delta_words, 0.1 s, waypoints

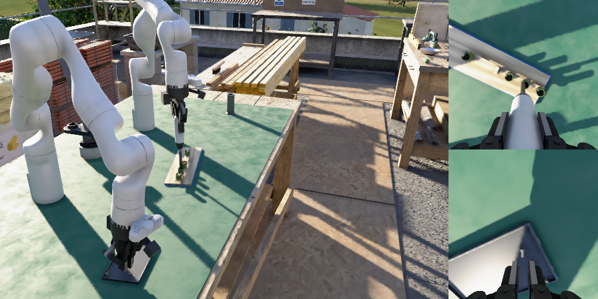R -234 657 763, -14 98 10, -59 0 -81, 10. L -150 497 1273, 2 100 -1, 39 -2 -92, 32. Camera 702, 0 42 91, 100 -1 0

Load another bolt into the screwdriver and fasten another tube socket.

R right 2 down 2 tipaway 0 L up 1 cw 1 close 32
